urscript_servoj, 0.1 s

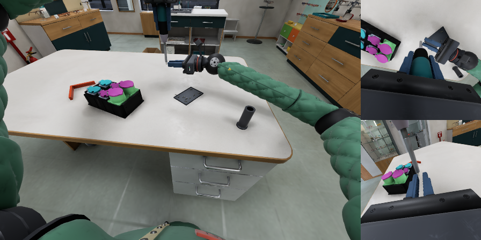R joints 71 34 -70 106 -69 22 -31, 778 130 174, 16 98 -10, 99 -17 -3, 11. L joints 114 38 -90 94 110 -102 59, 778 153 323, 1 -1 -100, 1 -100 1, 36. Torso joints 445. Base. Camera 144 10 446, 69 8 -72, 12 -99 0
servoj([1.2436, 0.5895, -1.2146, 1.8546, -1.2109, 0.3915, -0.5425]) # right
rq_move(230) # right
servoj([1.9916, 0.6686, -1.5782, 1.6492, 1.9156, -1.7801, 1.0282]) # left
rq_move(172) # left
set_torso([0.445])
set_base([0.000, 0.000, 0.0000])

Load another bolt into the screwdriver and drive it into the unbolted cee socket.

servoj([1.3453, 0.6303, -1.2755, 1.8755, -1.2110, 0.4183, -0.3532]) # right
servoj([2.0088, 0.7304, -1.5812, 1.7136, 1.9305, -1.7880, 1.0331]) # left
rq_move(186) # left
